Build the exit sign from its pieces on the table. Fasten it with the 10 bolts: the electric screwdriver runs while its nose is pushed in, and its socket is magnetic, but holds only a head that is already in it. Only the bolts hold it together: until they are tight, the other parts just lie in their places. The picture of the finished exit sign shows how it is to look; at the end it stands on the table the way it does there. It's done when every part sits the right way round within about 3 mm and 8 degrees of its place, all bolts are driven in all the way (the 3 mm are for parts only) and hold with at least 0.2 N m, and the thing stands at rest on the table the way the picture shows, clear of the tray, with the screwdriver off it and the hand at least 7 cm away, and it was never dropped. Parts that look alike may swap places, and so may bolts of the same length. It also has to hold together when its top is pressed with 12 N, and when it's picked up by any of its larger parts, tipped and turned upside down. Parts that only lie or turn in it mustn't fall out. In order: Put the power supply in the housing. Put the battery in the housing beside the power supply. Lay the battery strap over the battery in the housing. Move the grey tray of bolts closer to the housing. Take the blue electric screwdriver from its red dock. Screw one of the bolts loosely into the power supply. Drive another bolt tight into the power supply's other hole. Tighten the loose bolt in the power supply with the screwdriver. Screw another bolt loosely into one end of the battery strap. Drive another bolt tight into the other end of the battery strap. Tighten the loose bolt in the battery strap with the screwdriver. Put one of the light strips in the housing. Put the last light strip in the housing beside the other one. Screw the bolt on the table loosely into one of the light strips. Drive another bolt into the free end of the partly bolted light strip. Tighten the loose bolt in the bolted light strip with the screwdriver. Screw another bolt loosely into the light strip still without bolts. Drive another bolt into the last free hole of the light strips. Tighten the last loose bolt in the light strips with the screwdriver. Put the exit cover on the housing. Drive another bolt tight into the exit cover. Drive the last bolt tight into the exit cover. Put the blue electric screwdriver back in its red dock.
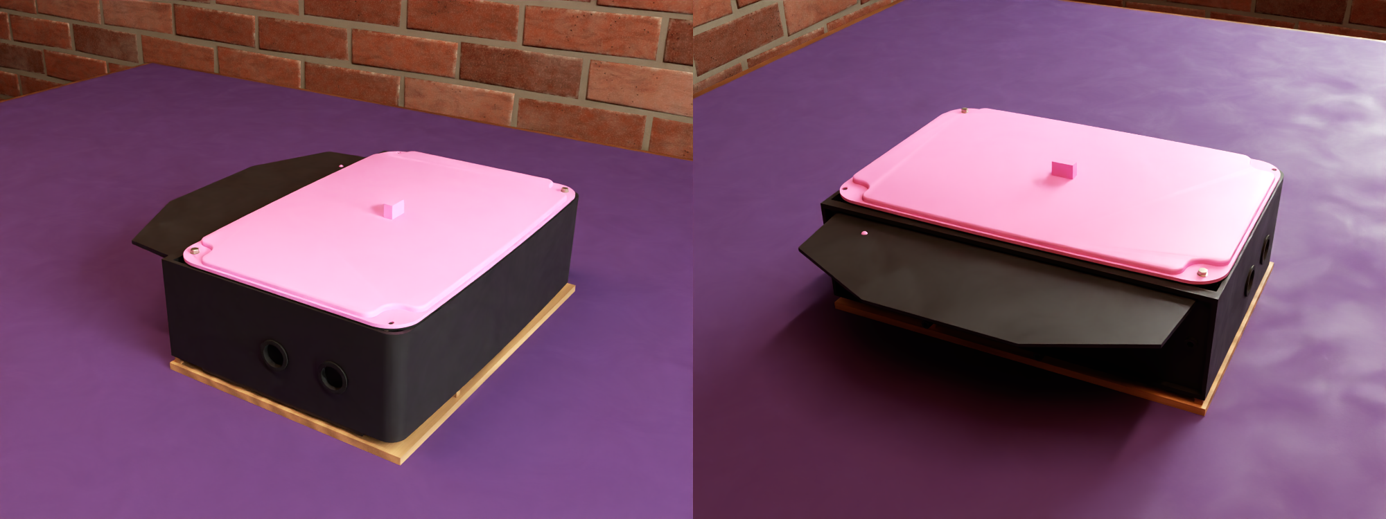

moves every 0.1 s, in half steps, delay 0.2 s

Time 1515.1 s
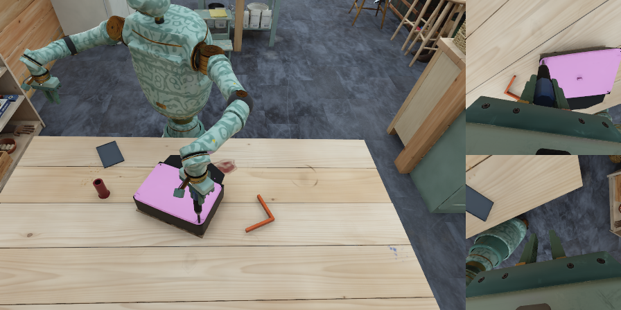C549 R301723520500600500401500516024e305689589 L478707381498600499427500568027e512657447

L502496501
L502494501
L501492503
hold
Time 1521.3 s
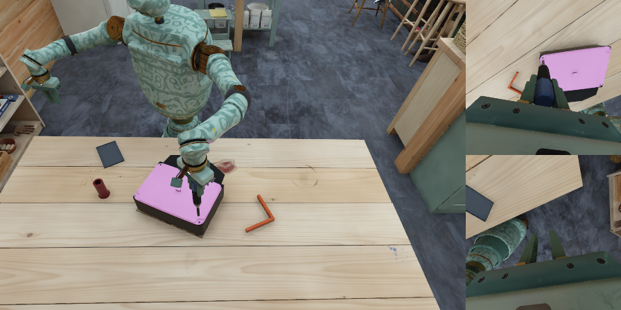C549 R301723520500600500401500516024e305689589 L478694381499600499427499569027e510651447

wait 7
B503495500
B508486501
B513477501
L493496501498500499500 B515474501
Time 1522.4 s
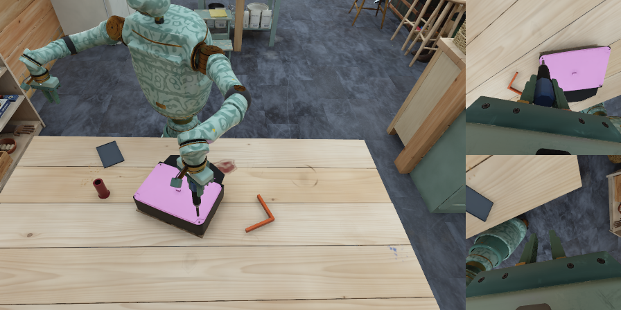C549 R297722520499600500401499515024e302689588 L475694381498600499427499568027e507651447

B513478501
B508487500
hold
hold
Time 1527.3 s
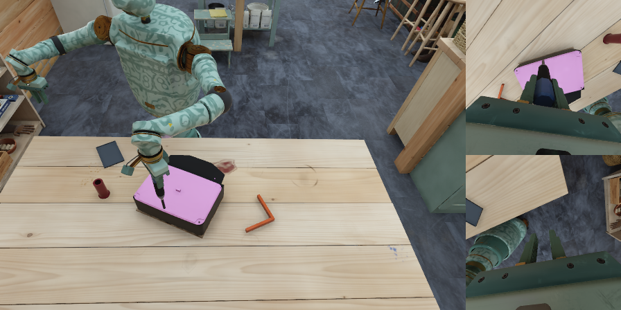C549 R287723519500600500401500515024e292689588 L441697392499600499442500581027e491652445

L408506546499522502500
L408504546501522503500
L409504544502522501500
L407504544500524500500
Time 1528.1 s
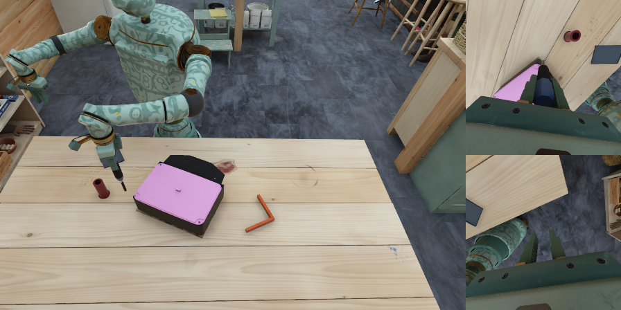C549 R287723519499600500401500515024e292689588 L399700412499600500473499596027e466653442

L408506542500522500500
L407506544500522500500
L422504535499518502500
L442502527499514502500
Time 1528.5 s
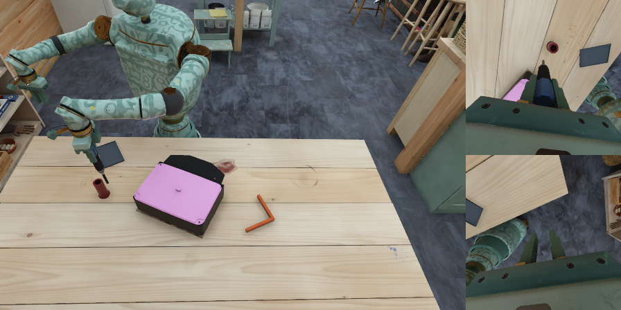C549 R287723519499600500401500515024e292689588 L379702421499600501490499600027e448654445

L471500514499508502500
L491498505
hold
hold
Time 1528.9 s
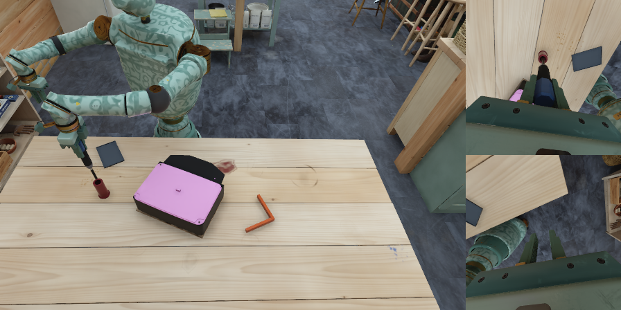C549 R287723519500600500401500515024e292689588 L370703425498600500497500600027e441655447

hold
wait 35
L501502503
L500514500
L499530497
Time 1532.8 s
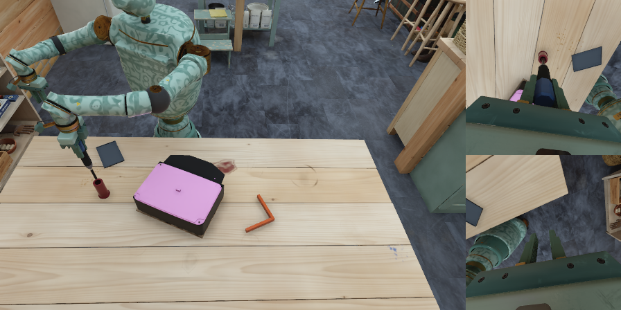C549 R287723519500600500401500515024e292689588 L370703425498600500497500600027e441655447

L499546497
L500556500
L504562502
L504564502
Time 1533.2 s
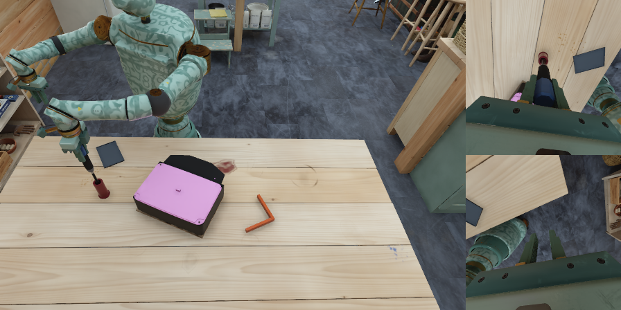C549 R287723519500600500401500515024e292689588 L370713424498600500497500600027e441661447

L503560504
L501548503
L501532503
L501518503
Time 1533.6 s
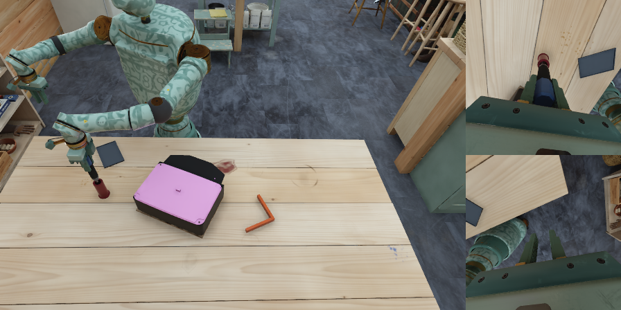C549 R287723519500600500401500515024e292689588 L370726425498600500497500600027e441669448

L501510503
L502504501
L502500501
hold
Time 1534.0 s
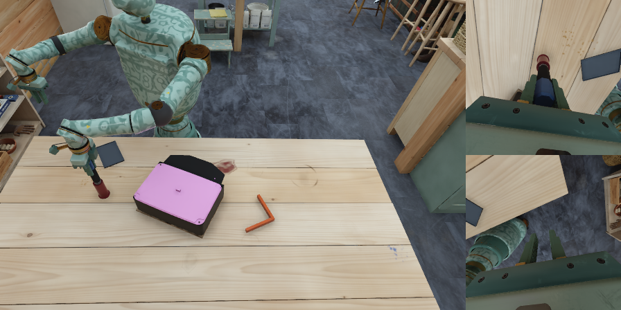C549 R287723519500600500401500515024e292689588 L370730425497600500497500600027e441671448

hold
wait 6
L502500501501500498523
hold
hold
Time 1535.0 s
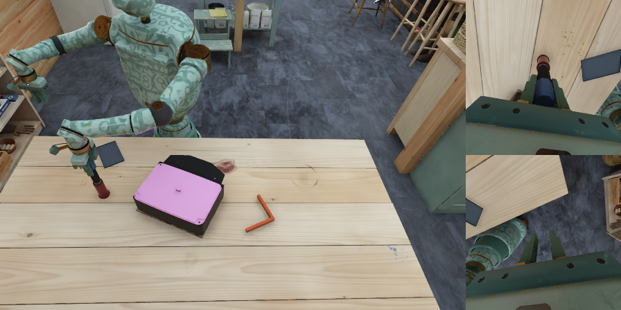C549 R287723519500600500401500515024e292689588 L370730425498600500497500600050e441671448

hold
L502494501
L502476501
L502458501
L499442502
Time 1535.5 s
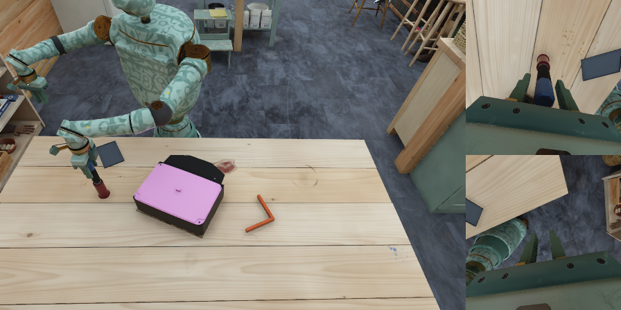C549 R287723519500600500401500515024e292689588 L371729425498600501497499600050e441670448

L499430502
L499426502
L500430500
L501444503
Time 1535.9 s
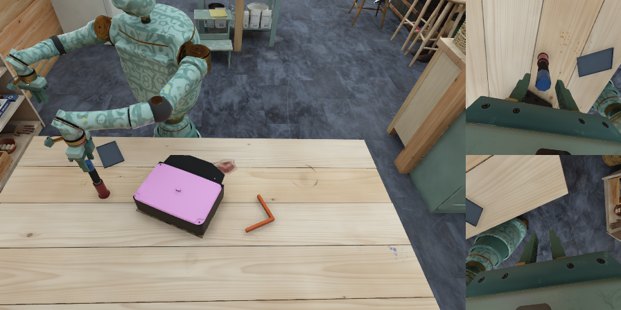C549 R287723520500600500401500515024e292689588 L370714425498600500497500600050e441662447

L501462503
L502480501
hold
hold
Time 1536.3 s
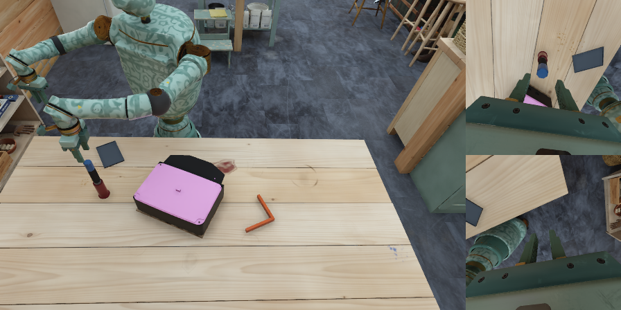C549 R287723520500600500401500515024e292689588 L370705425498600501497499600050e441657447

hold
hold
hold
hold
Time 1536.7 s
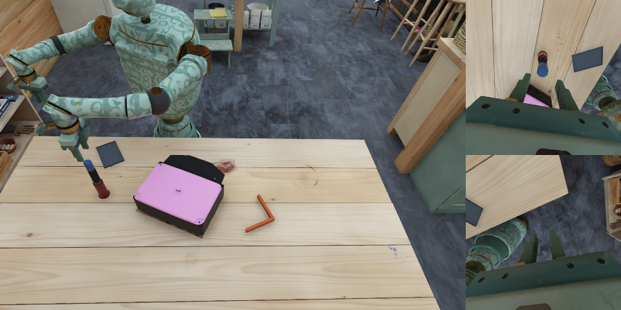C549 R287723519500600500401500515024e292689588 L370705425498600501497499600050e441657447

hold
hold
hold
hold
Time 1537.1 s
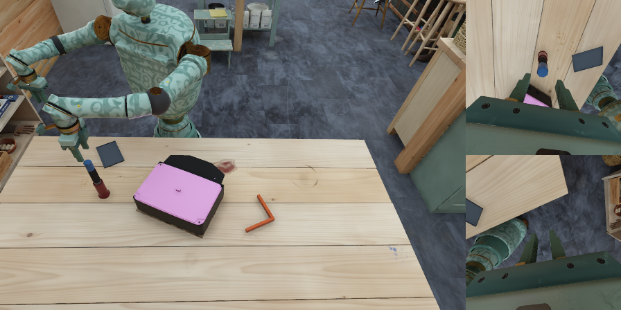C549 R287723519500600500401500515024e292689588 L370705425498600501497499600050e441657447

done
